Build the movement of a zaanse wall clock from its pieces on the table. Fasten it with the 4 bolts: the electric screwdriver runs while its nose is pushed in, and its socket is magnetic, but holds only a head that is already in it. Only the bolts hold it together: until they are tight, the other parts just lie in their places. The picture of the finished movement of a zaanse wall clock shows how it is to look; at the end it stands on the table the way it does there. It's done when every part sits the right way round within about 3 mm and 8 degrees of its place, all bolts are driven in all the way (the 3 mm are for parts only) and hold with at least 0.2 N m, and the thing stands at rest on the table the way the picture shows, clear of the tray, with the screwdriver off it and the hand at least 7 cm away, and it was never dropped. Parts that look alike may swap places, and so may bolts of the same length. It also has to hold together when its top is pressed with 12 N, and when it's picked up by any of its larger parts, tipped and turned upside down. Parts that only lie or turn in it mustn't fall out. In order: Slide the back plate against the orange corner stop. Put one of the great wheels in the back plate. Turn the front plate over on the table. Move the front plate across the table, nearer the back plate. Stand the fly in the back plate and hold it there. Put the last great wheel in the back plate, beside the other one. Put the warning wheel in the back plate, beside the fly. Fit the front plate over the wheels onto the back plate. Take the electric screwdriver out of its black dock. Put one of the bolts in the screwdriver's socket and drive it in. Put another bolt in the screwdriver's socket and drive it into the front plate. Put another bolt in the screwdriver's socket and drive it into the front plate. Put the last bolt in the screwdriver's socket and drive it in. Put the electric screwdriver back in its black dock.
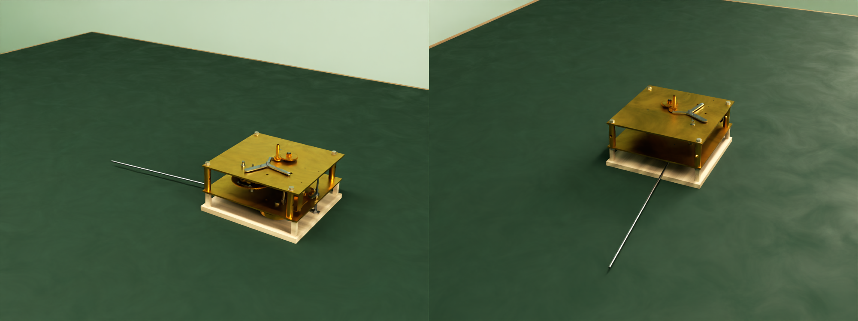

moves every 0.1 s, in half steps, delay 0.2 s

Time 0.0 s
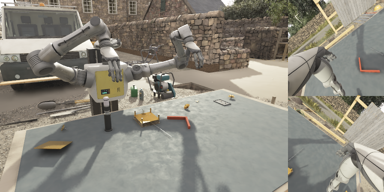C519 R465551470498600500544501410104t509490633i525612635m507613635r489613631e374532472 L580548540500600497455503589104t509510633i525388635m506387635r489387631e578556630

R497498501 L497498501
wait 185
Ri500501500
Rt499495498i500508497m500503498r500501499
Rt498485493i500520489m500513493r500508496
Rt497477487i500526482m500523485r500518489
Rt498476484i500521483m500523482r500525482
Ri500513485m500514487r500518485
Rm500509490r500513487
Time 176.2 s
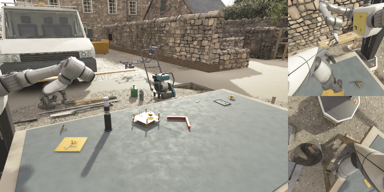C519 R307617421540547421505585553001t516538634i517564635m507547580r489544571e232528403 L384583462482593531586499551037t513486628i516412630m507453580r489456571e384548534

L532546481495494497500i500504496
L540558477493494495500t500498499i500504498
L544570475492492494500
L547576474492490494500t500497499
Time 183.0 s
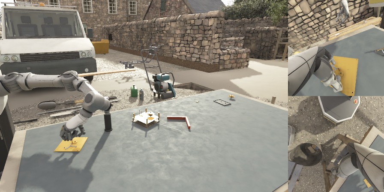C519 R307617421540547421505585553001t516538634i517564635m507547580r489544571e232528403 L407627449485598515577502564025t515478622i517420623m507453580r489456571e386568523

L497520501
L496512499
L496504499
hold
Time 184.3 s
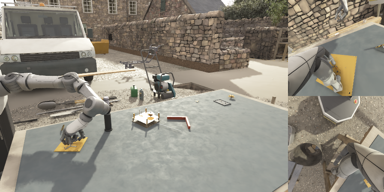C519 R307617421540547421505585553001t516538634i517564635m507547580r489544571e232528403 L407633449485598515577502564025t515478622i517420623m507453580r489456571e386571524

L497500501
L497502501
hold
hold
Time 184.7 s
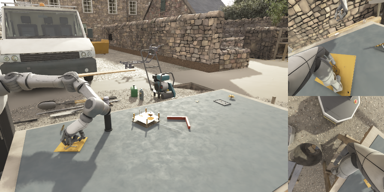C519 R307617421540547421505585553001t516538634i517564635m507547580r489544571e232528403 L406634450485598515577502564025t515478622i517420623m507453580r489456571e386570524

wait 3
Lt500500501
Li499499501
Lt500498501i500502501
Lt501495500i500504501
Li501505500
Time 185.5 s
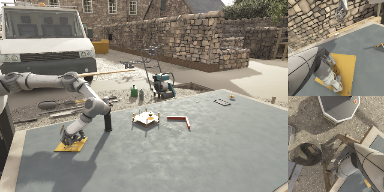C519 R307617421540547421505585553001t516538634i517564635m507547580r489544571e232528403 L406634449485598515577502564025t515478622i517421623m507453580r489456571e386570524

Lt501495500i501505500
Lt501495500i501505500
Lt501495500i499500500
Lt500498500
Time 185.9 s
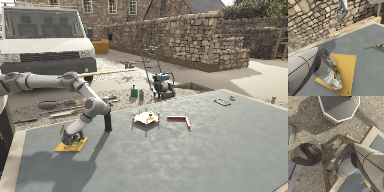C519 R307617421540547421505585553001t516538634i517564635m507547580r489544571e232528403 L406634449485598515577502564018t516473622i518425624m507453580r489456571e386570524

Lt500497499i500503499m500500499
Lt500496498i501506498m500500497r500500497
Lt500496499m500500496
Lt500496499r500500497
Li501505499m500500497r500500497
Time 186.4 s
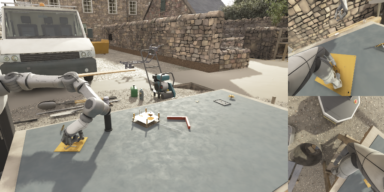C519 R307617421540547421505585553001t516538634i517564635m507547580r489544571e232528403 L406634449485598515577502564015t516471622i517426623m507453579r489456570e386570524

Lm500500497r500500497
Lm500500497r500499497
Lm500500497r500499498
Lm500499498r500499498
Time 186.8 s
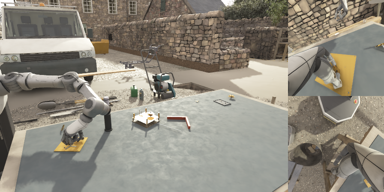C519 R307617421540547421505585553001t516538634i517564635m507547580r489544571e232528403 L406634449485598515577502564015t516470622i518426623m507453575r489456566e386570524

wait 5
L499496502
L499492502
L497486501
L497482501t500496499
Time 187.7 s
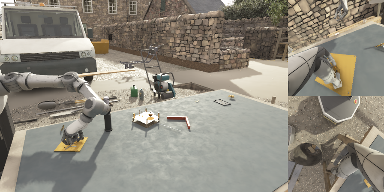C519 R307617421540547421505585553001t516538634i517564635m507547580r489544571e232528403 L407634449485598515577502564015t516470622i518426623m507452572r489455563e386570524

L497478501i500505498
L497478501
L496480502
L496486502
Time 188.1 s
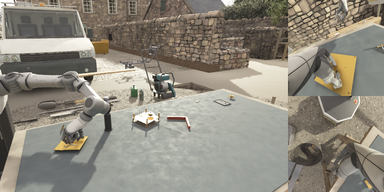C519 R307617421540547421505585553001t516538634i517564635m507547580r489544571e232528403 L407631449485598515577502564015t516470622i518427623m507452572r489455563e386569524

hold
L497494501
hold
hold
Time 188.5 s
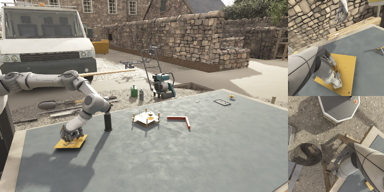C519 R307617421540547421505585553001t516538634i517564635m507547580r489544571e232528403 L407629449485598515577502564015t516470622i517427623m507452572r489455563e386568524

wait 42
R497492501 L497492501
R497480501 L497486501
R497460501 L497476501
R496442502 L496466502
R496424502 L496452502
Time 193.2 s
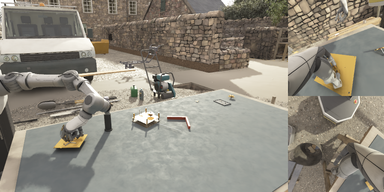C519 R307616421540547421505585553001t516538634i517564635m507547580r489544571e231527403 L407628449485598515577502564015t516470622i517427623m507452572r489455563e386568524

R497412501 L497440501
R499408502 L497432501
R499406502 L499428502
R496404502 L501426503
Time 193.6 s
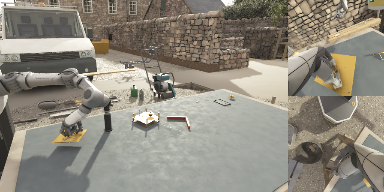C519 R307601421540547421505585553001t516538634i517564635m507547580r489544571e226520404 L407620449485598515577502564015t516470622i517427623m507452572r489455563e386564525

R497404501e475464519 L499426502
R498412499 L497428501
R501420498 L496428499
R501440498 L494426498
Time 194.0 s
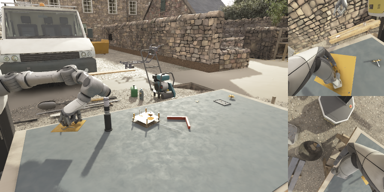C519 R307581422540547421505585553001t516538634i517564635m507547580r489544571e220512407 L407605450485598515577502564015t516470622i517427623m507452572r489455563e385558524

R498462499 L494426498
R497480501 L496426499
L496426502
L496430502
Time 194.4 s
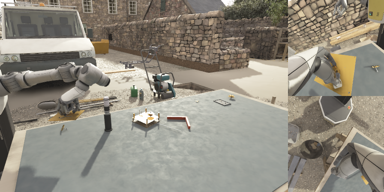C519 R307568421540547421505585553001t516538634i517564635m507547580r489544571e217508410 L407590449485598515577502564015t516470622i517427623m507452572r489455563e384553522

L497434501
L496442499
L496452499
L497464501
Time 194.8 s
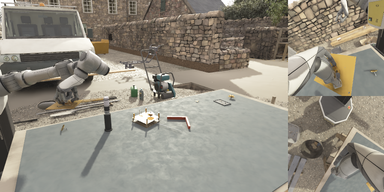C519 R308567421540547421505585553001t516538634i517564635m507547580r489544571e217507410 L407576449485598515577502564015t516470622i517427623m507452572r489455563e383548518

L496474502
hold
L496492502
hold
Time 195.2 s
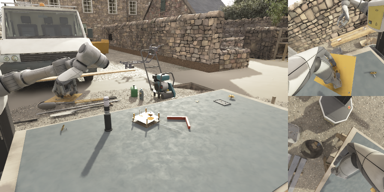C519 R308567421540546421505585552001t516538634i517564635m507547580r489544571e217507410 L407568449485598515577502564015t516470622i517427623m507452572r489455563e381545514

hold
L494496501
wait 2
B500502500
B500505500
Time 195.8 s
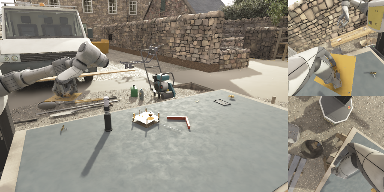C519 R308567421540546421505585552001t516538634i517564635m507547580r489544571e217507410 L407568449485598515577502564015t516470622i517427623m507452572r489455563e381545514

B500510500
B500515500
B500519500
B500523500
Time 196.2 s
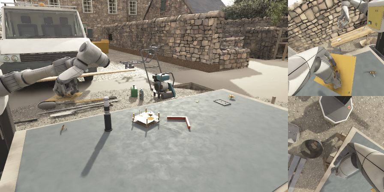C519 R309567422540547421505585553001t516538634i517564635m507547580r489544571e219507411 L409568450485598516577502564015t516470622i517427623m507452572r489455563e383545515

B500527500
B500531500
B500535500
B500539500
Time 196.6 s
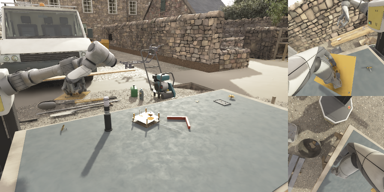C519 R318567427540546421505585553001t516538634i517564635m507547580r489544571e228507416 L417568454485598516577502564015t516470622i517427623m507452572r489455563e392545519

B501543499
B501546499
B500550500
B500553500
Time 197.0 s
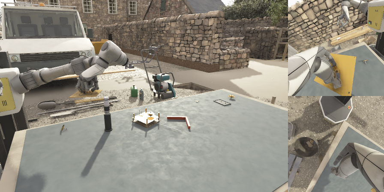C519 R332567434540546421505585552001t516538634i517564635m507547580r489544571e242507423 L432568462485598515577502564015t516470622i517427623m507452572r489455563e406545527

B500555500
B500558500
B500561500
B501563500
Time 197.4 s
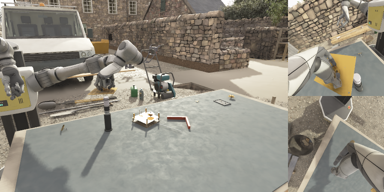C519 R352567444540546421505585552001t516538634i517564635m507547580r489544571e262507433 L451568472485598515577502564015t516470622i517427623m507452572r489455563e426545537

B501565500
B500567500
B500568499
B500569499
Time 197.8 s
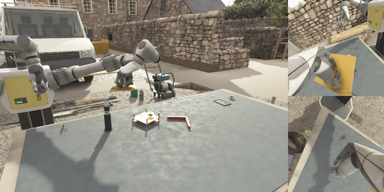C519 R376567456540546421505585552001t516538634i517564635m507547580r489544571e285507445 L475568484485598515577502564015t516470622i517427623m507452572r489455563e449545549

B500570500
B500571500
B501571500
B501571500
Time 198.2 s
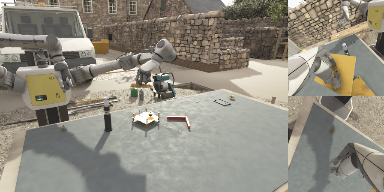C519 R401567470539546421505585552001t516538634i517564635m507547580r489544571e311507459 L501568497485598516577502563015t516470622i517427623m507452572r489455563e475545562

B500570500
B500570500
B500570499
B501568499
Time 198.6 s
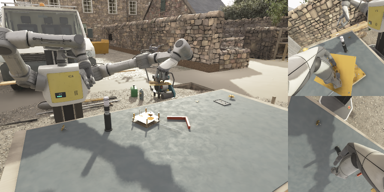C519 R429567483539547421505585553001t516538634i517564635m507547580r489544571e338507473 L528568511485598516577502563015t516470622i517427623m507452572r489455563e502545576

B501567500
B500566500
B500564500
B500561500
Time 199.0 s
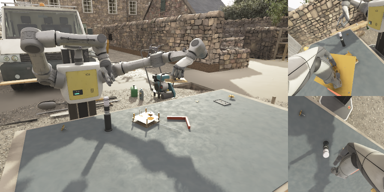C519 R454567497539546421505585552001t516538634i517564635m507547580r489544571e364507486 L554568524485598516577502563015t516470622i517427623m507452572r489455563e528545589

B500559500
B500556499
B501554500
B501551500
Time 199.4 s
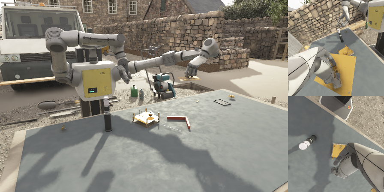C519 R478567509539546421505585552001t516538634i517564635m507547580r489544571e387507498 L577568536485598515577502563015t516470622i517427623m507452572r489455563e552545601

B500548500
B500544500
B500540500
B500536500
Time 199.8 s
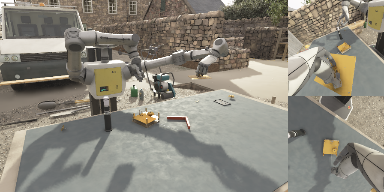C519 R497567519539547421505585552001t516538634i517564635m507547580r489544571e407507508 L597568546485598516577502563015t516470622i517427623m507452572r489455563e571545611

B500533500
B500529499
B500525499
R494498501 B500521500
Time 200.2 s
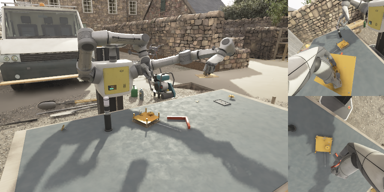C519 R511567526539546421506585552001t516538634i517564635m507547580r489544571e421507515 L611568553485598516577502563015t516470622i517427623m507452572r489455563e586545618

B500516500
B500511500
B500507500
hold
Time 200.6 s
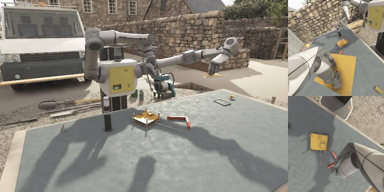C519 R519567530539546420505585552001t516538634i517564635m507547580r489544571e429507520 L619568557485598515578502563015t516470622i517427623m507452572r489455563e594545622

hold
hold
hold
hold
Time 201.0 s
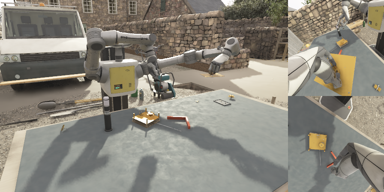C519 R521567531539546421506585552001t516538634i517564635m507547580r489544571e430507520 L621568558485598516578502563015t516470622i517427623m507452572r489455563e595545623

hold
hold
hold
hold
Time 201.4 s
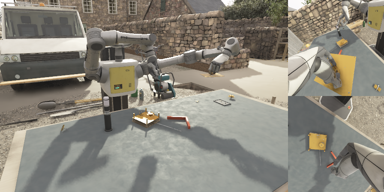C519 R521567531539546421506585552001t516538634i517564635m507547580r489544571e430507520 L621568558485598516578502563015t516470622i517427623m507452572r489455563e595545623

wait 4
Lt500495499
Lt500495499
hold
Li501505499
Lt500495499
Lt500495499
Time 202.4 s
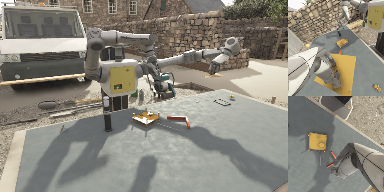C519 R521567531539546421506585552001t516538634i517564635m507547580r489544571e430507520 L621568558485598516578502563014t516470622i517427623m507452572r489455563e595545623

Lt500495499i501506498
Li501507498
hold
hold
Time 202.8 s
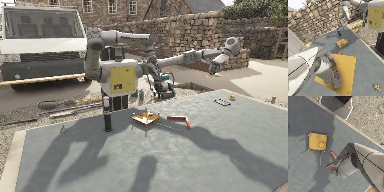C519 R521567531539546421506585552001t516538634i517564635m507547580r489544571e430507520 L621568558485598516578502563014t516470622i518427624m507452572r489455563e595545623

hold
hold
hold
hold
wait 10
